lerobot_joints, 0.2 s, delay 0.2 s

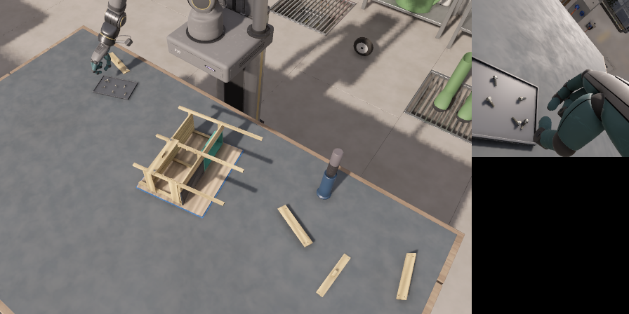R joints 61 41 7 121 -71 -27 24, 370 -268 48, 6 -2 -100, 99 -10 6, 4, tips 14 27 91, 15 52 92, 6 37 62. Torso joints 573. Base. Camera 1033 854 1138, -48 -35 -81, -60 80 1
{"j1.pos": 60.8, "j2.pos": 40.6, "j3.pos": 6.8, "j4.pos": 120.6, "j5.pos": -71.2, "j6.pos": -27.0, "j7.pos": 24.3, "grip.pos": 6, "thumb_x.pos": 14.3, "thumb_y.pos": 27.1, "thumb_z.pos": 90.7, "index_x.pos": 15.0, "index_y.pos": 51.8, "index_z.pos": 91.5, "middle_x.pos": 5.7, "middle_y.pos": 36.5, "middle_z.pos": 62.2, "t1.pos": 573.3, "forward.pos": 0.0, "left.pos": 0.0, "turn_left.pos": 0.0}

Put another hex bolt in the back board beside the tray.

{"j1.pos": 51.1, "j2.pos": 40.4, "j3.pos": -0.9, "j4.pos": 123.9, "j5.pos": -47.8, "j6.pos": -26.2, "j7.pos": 5.6, "grip.pos": 6, "thumb_x.pos": 14.3, "thumb_y.pos": 27.5, "thumb_z.pos": 90.8, "index_x.pos": 14.8, "index_y.pos": 52.2, "index_z.pos": 91.5, "middle_x.pos": 5.7, "middle_y.pos": 36.6, "middle_z.pos": 62.6, "t1.pos": 572.1, "forward.pos": -0.1, "left.pos": 0.1, "turn_left.pos": 0.0}
